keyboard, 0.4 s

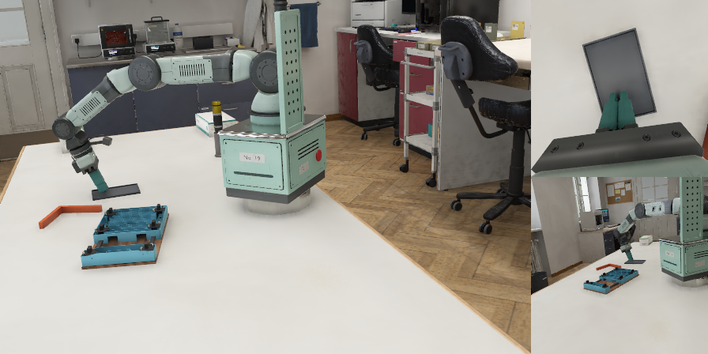R -557 564 1795, 33 94 8, 22 1 -98, 6. Camera 1347, -2 30 95, 100 6 0

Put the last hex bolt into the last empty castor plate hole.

> d19 r6 w8 q9 x6
